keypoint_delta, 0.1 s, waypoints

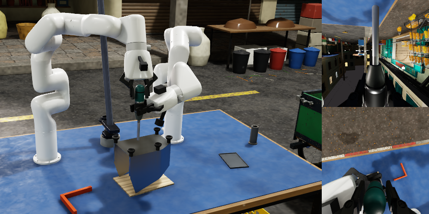R -56 439 1366, 11 92 -37, -96 1 -27, 44. L -56 502 1367, -80 17 -57, 58 0 -81, 34. Camera 882, 2 34 94, 100 -5 0

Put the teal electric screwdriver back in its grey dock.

R500502501514499503487500495 L500497500480500526519501473
